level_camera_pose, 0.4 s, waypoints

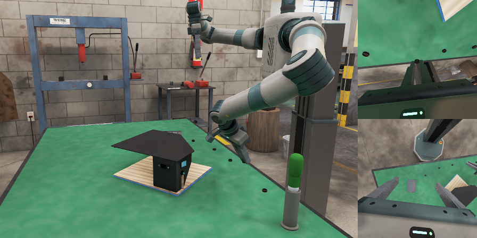R 108 31 1619, 11 99 -8, -1 -8 -100, 128. L 267 425 1068, 45 82 36, -48 -12 87, 17. Base. Camera 486, 0 24 97, 100 0 0
R527508655511599492499492400128 L567606517545582536452488587017 B500500500

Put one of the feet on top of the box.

R527516648526593476492477403128 L562596532542572556463457583010 B500501500
